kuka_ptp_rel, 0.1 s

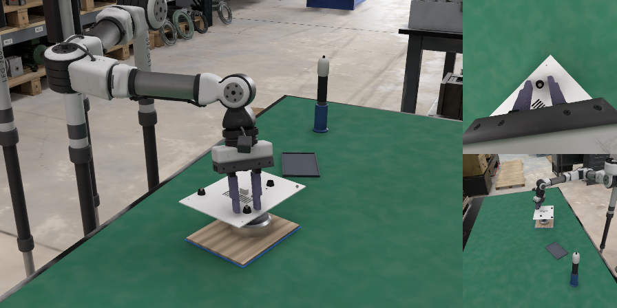R joints 85 80 -94 101 -114 81 62, 701 -325 112, 19 -18 -97, -71 -71 0, 32. Torso joints 689. Base. Camera 1153 -1236 670, -43 81 -40, 88 47 -1

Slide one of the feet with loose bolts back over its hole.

PTP_REL {A1 -0.27, A2 0.06, A3 0.07, A4 -0.46, A5 0.47, A6 0.28, A7 -0.27}
GRIP(27.5)
